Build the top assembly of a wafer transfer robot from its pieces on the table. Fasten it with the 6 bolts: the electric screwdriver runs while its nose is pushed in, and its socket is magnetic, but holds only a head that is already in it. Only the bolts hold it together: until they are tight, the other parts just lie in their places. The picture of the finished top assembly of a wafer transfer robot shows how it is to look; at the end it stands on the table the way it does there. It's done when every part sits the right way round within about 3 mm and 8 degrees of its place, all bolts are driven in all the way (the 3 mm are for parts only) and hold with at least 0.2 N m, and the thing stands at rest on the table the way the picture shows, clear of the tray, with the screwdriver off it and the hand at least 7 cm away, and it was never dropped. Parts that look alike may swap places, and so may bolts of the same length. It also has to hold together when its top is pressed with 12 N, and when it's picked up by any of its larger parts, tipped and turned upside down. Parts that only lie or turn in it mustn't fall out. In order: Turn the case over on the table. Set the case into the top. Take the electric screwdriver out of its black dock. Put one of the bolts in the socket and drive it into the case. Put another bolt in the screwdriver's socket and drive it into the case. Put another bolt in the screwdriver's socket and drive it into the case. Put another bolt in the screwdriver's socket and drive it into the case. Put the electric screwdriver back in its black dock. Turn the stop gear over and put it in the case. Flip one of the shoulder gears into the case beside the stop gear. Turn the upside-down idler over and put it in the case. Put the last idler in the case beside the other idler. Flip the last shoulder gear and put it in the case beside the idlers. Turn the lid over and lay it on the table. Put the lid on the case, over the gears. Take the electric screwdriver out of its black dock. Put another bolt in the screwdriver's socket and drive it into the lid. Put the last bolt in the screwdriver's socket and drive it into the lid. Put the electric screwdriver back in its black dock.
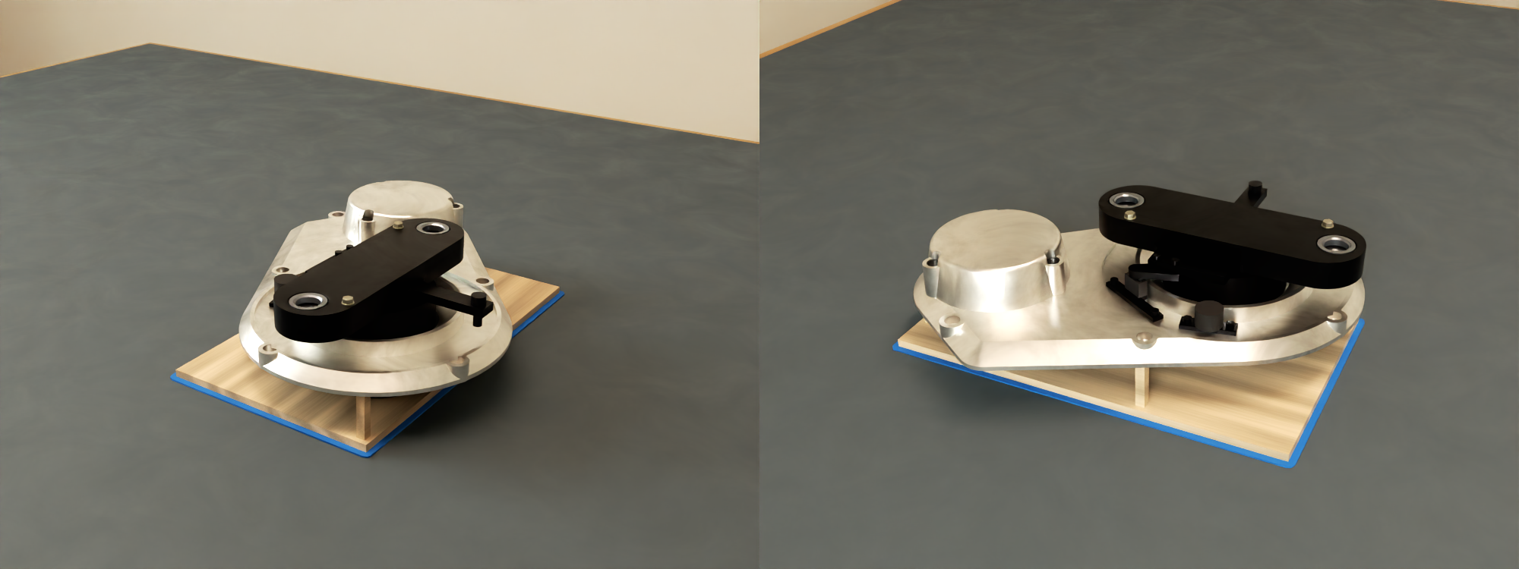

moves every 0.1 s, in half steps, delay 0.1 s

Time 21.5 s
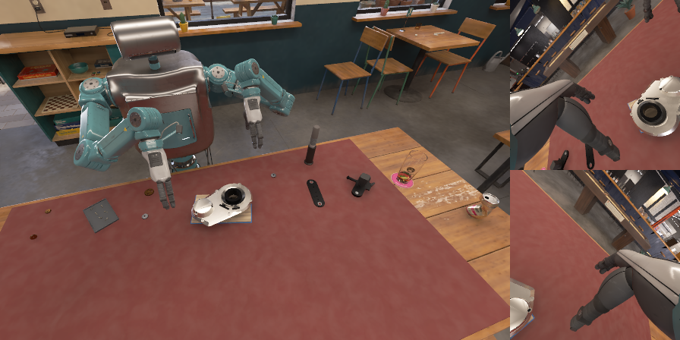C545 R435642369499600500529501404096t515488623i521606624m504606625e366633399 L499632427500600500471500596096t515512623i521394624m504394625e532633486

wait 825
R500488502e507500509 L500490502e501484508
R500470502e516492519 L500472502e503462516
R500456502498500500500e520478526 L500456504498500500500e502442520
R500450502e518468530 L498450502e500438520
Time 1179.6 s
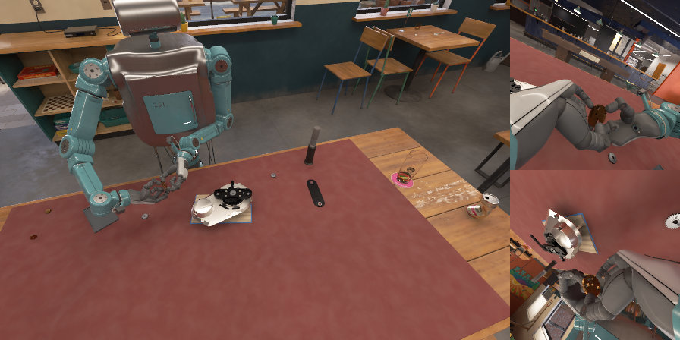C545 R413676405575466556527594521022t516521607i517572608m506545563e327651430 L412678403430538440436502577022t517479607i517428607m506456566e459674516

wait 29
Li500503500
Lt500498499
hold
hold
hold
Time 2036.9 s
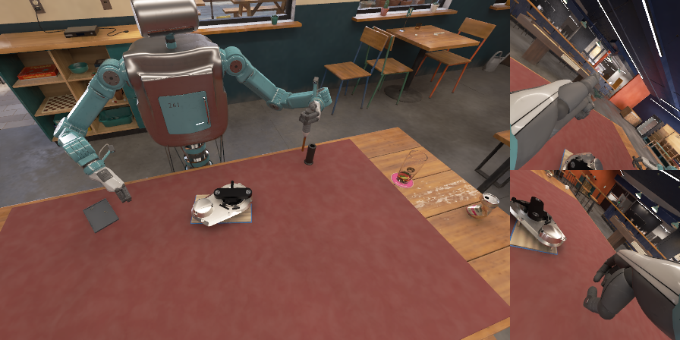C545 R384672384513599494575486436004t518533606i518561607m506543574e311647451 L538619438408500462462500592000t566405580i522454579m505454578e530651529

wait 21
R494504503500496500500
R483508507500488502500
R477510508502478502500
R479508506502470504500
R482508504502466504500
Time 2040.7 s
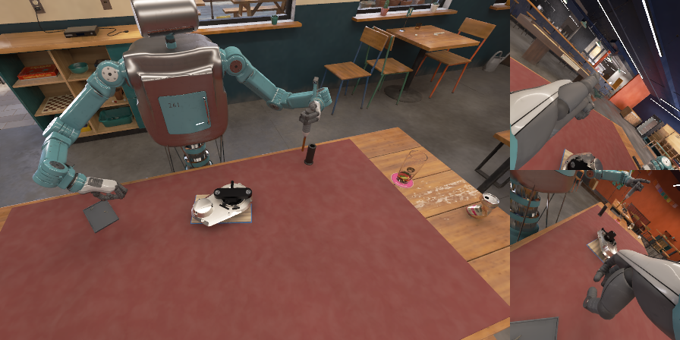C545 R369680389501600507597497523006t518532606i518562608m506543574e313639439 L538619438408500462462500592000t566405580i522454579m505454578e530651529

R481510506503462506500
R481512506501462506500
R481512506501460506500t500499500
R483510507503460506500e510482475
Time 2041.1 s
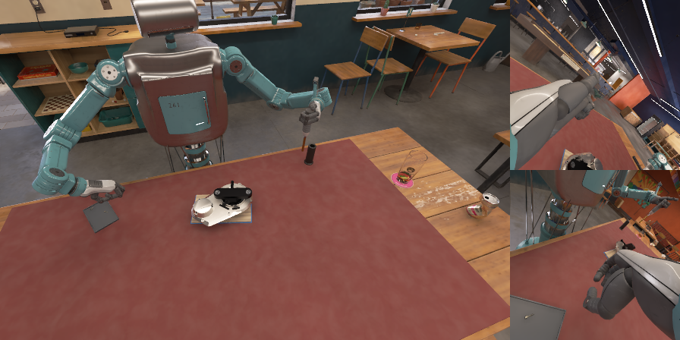C545 R365682391495600508587501549006t518532606i518562608m506543574e317639434 L538619438408500462462500592000t566405580i522454579m505454578e530651529

R483510507503462506500e504472474
R481512506501462506500e502470476
R481514506502462504500i499501500e504472478
R481514506504462504500e506474478
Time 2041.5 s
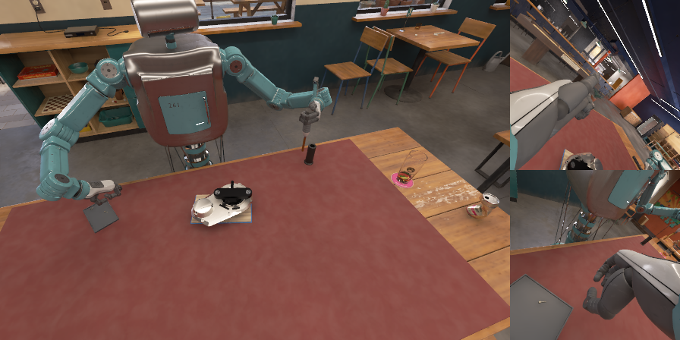C545 R361684392489599507569503572007t518531606i518562608m506543574e319634429 L538619438408500462462500592000t566405580i522454579m505454578e530651529

R481512506504460504500e506476480
R481510508501460506500e506478482
R481512508501462506500
R483512507501462506500e507484485
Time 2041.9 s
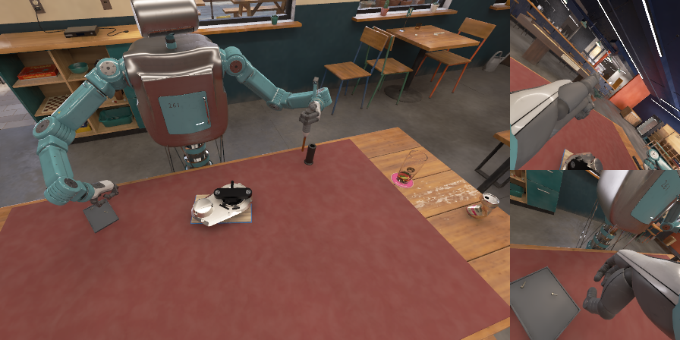C545 R357687393484599505545503589007t518531606i518563608m506543574e320629425 L538619438408500462462500592000t566405580i522454579m505454578e530652529

R483514509504460504500e508478483
R481514506504460504500
R483516509502462504500e507486489
R485516509501462506500
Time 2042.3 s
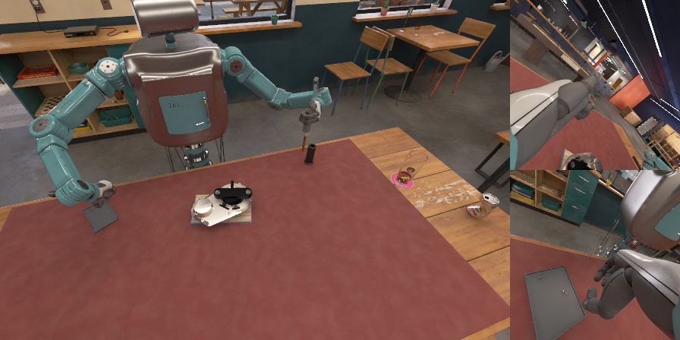C545 R353690395479598502518502598007t518531606i518563608m506543574e322626422 L538619438408500462462500592000t566405580i522454579m505454578e530651529

R483514507501462506500e505490490
R487516507504462504500e507490491
R487516507502466504500
R492516505502472504500
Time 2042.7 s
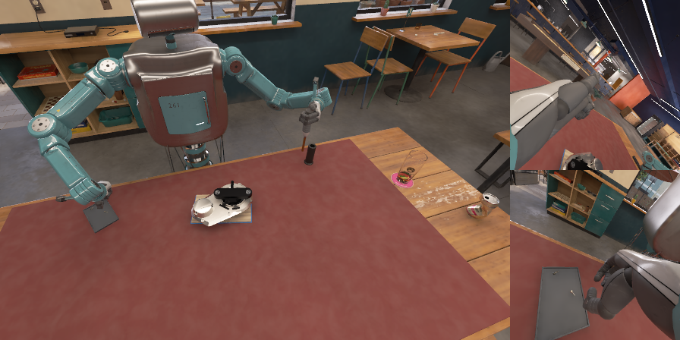C545 R349693396476597497490500599007t518531606i518563608m506543574e323623420 L538619438408500462462500592000t566405580i522454579m505454578e530652529

R492516503502480502500
R496510502502490502500
hold
hold
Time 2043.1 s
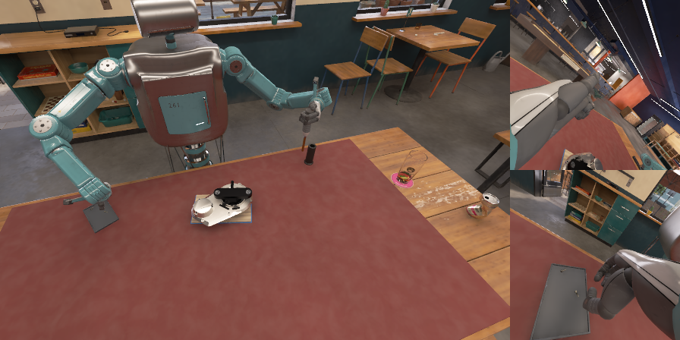C545 R348696397475597495475499597007t518531606i518563608m506543574e324624420 L538619438408500462462500592000t566405580i522454579m505454578e530652529

hold
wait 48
R498504500
R494518497
R488536495498498500500
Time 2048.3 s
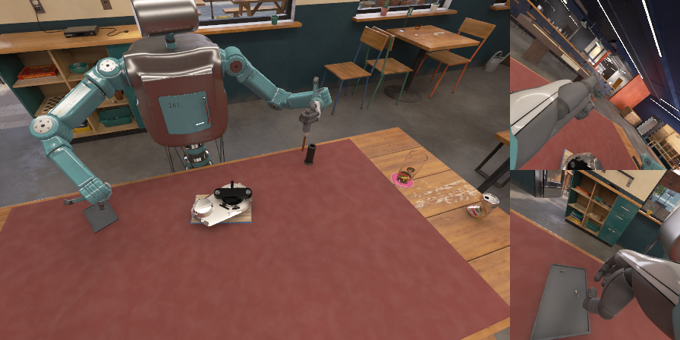C545 R348697397474596495475499597007t518531606i518563608m506543574e324624420 L538619438408500462462500592000t566405580i522454579m505454578e530652529

R484552495
R482560494
R490554497
R496540498
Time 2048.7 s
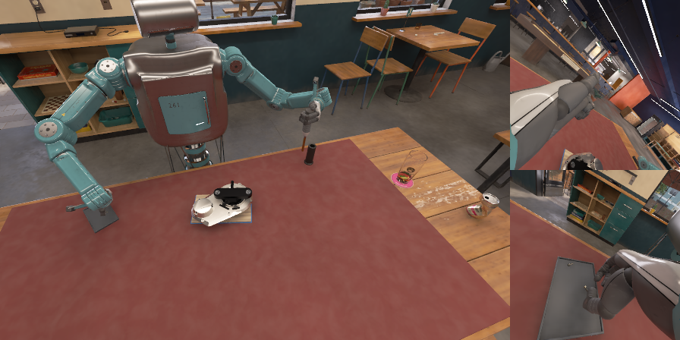C545 R345706396474596494474499597007t518531606i518563608m506543574e326628421 L538619438408500462462500592000t566405580i522454579m505454578e530652529

R500522500 Lm500500495
hold
hold
hold
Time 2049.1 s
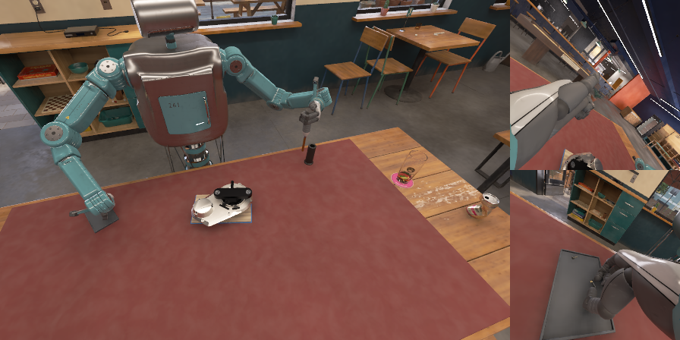C545 R344712395474596493474500597007t518531606i518563608m506543574e328631421 L538619438408500462462500592000t566405580i522454579m505454578e530652529

hold
hold
hold
Rt500499501
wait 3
R500504500
hold
hold
Rt499499501
Rt499500500
Rt500502499i501498499m500500499
Rt500505498i501496498m500500497
Rt500506498i501495498
Ri500496499m500500497
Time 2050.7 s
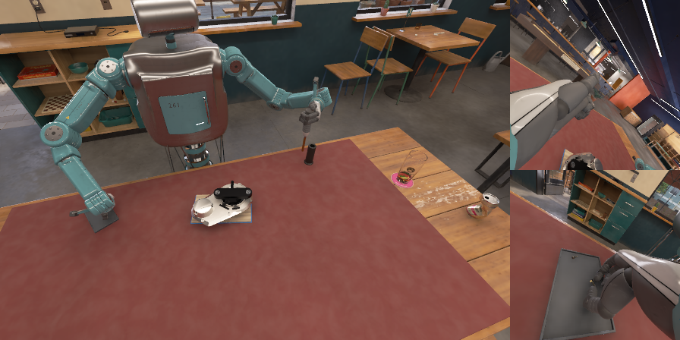C545 R344712395474596493474500597003t518534605i519561606m506543572e328631421 L538619438408500462462500592000t566405580i522454579m505454578e530652529

R498502500m500500497
R500500500i500498500m500500497
Rt500501500i500498500m500500497
Rm500500497
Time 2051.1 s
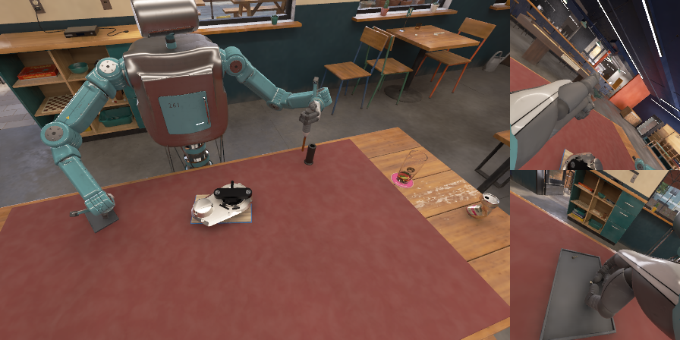C545 R344712396474596494474500597000t518538604i519557606m506543569e328631421 L538619438408500462462500592000t566405580i522454579m505454578e530652529

Rm500500497
Rm500500497
Rt500494502i499505502m500500508
hold
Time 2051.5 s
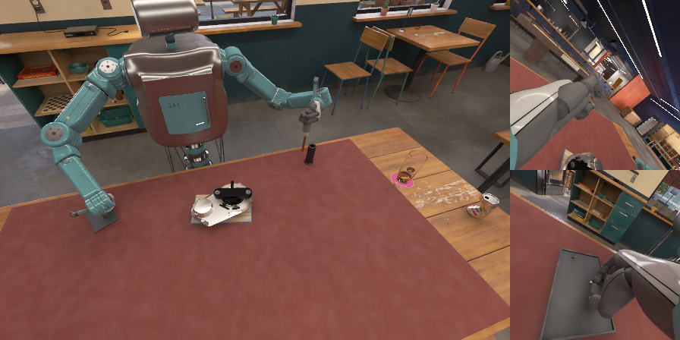C545 R344712396474596494474500597000t518538604i519556606m507543565e328631421 L538619438408500462462500592000t566405580i522454579m505454578e530652529

Rt500496502
Rt500497502i500503502m500500502
Rt500500501i500499501m500501501
Ri500499500
Rt500503499i500497499m500501498
R498504500t500506498i501495498m500500497
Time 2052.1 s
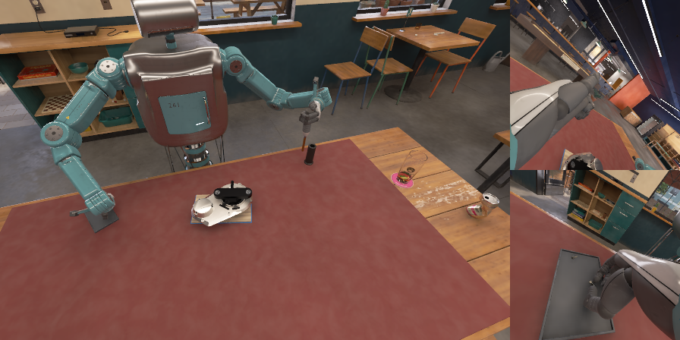C545 R345712396474596494474500597003t518534606i518560608m507544574e328631421 L538619438408500462462500592000t566405580i522454579m505454578e530652529

Ri501495498m500500497
Rm500500497
R500502500t500501500m500500497
R500504500t499496502i499504502m500500502
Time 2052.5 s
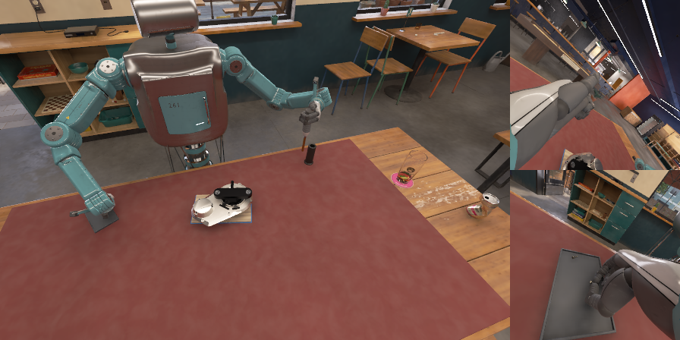C545 R344712395474596494474500597000t518539604i519555606m507544571e328631421 L538619438408500462462500592000t566405580i522454579m505454578e530652529

Rt499494503m500500502
R500500500t499493504i499505503m499501503
Ri499504503m499500502
Rt499495503i499503502
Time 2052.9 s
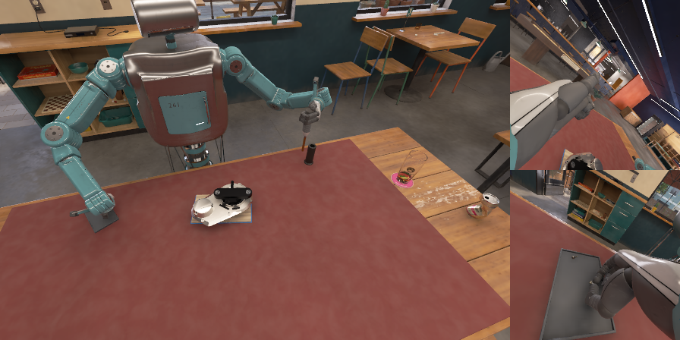C545 R344712396474596494474500597000t518537605i519558607m507544572e328631421 L538619438408500462462500592000t566405580i522454579m505454578e530652529

Rt499495503
Ri499503501m500500501
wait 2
Ri500501501
R500500500
Ri500500501
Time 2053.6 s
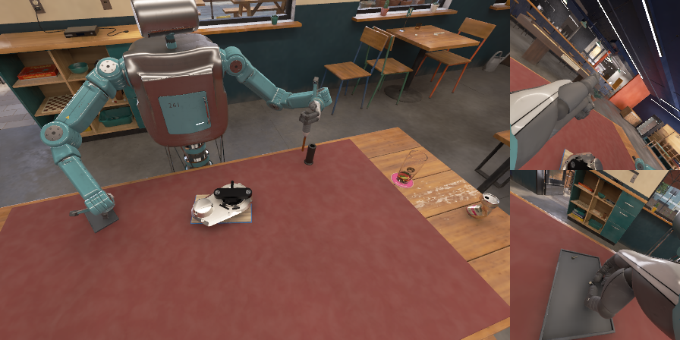C545 R344712396474596493474500597002t518535606i518560608m506544574e328631421 L538619438408500462462500592000t566405580i522454579m505454578e530652529

R498504498
R498502498t500497501i500499499
R500500500i500499499
R500498500t500498501
hold
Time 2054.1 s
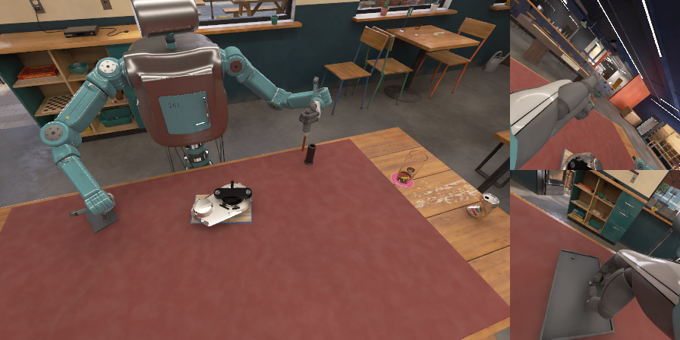C545 R344712396474596493474500597004t517533607i518560608m506544574e328631421 L538619438408500462462500592000t566405580i522454579m505454578e530652529

R498498500i500499500
R498498500t500505499i500497500
Rt500503498i500498499
R500498500t501505497i501496498m500500498
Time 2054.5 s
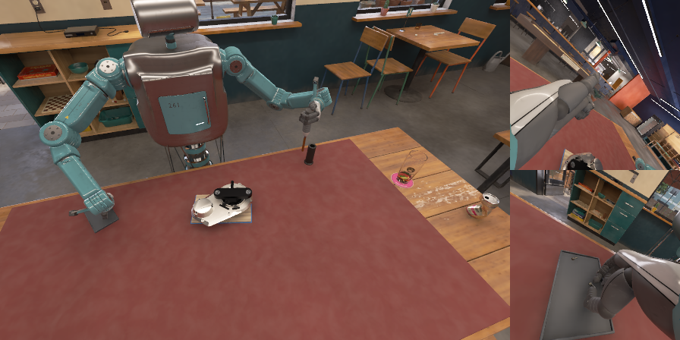C545 R344711396474596494474500597002t517534607i518558608m506544574e328631421 L538619438408500462462500592000t566405580i522454579m505454578e530652529

Rt501505497i501495497m500500497
R500498500m500500497
R500498500m500500497
R500498500t500502499i500498499m500500497
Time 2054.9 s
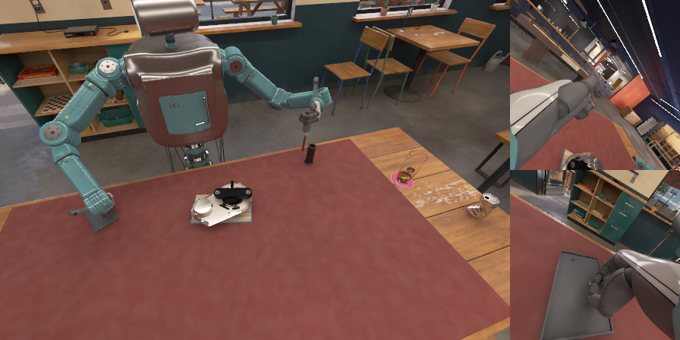C545 R344711396474596494474500597000t518539604i519554605m506544571e327631421 L538619438408500462462500592000t566405580i522454579m505454578e530652529

R500498500i500498500m500500497
Rt500501500m500500497
Rt500502500i500498500m500500497
R500498500t500503500i500498500m500500497
